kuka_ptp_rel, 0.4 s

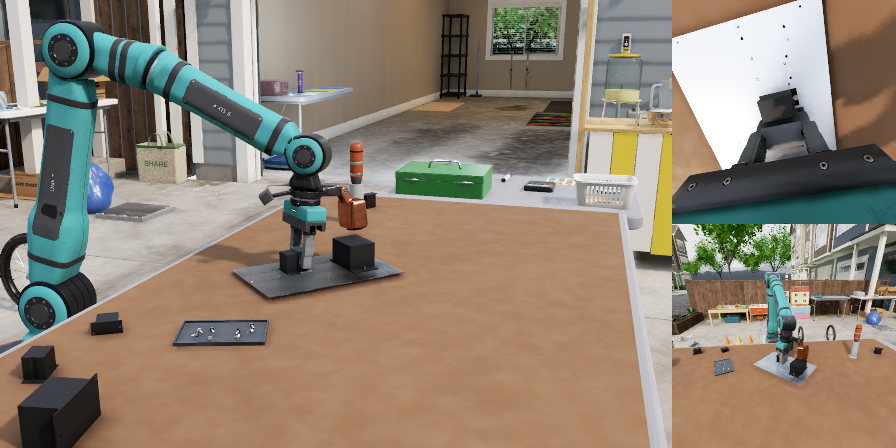R joints -2 7 111 -4 67 -41, 668 4 29, -8 -7 -99, -70 71 0, 41. Camera 1116 -1372 475, -25 94 -25, 97 26 0

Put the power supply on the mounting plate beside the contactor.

PTP_REL {A1 -0.08, A2 -0.04, A3 0.09, A4 -0.16, A5 -0.09, A6 0.18}
GRIP(56.5)
